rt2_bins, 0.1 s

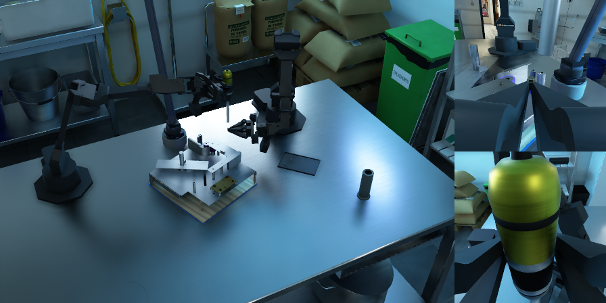R 195 161 336, -12 94 -32, 99 13 1, 34. L 210 159 148, -43 -89 -13, -90 44 0, 2. Camera 1635 -504 1308, -71 32 -63, 42 91 -1

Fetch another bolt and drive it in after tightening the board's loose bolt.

0 128 128 127 127 129 127 142 128 128 128 128 128 128 255
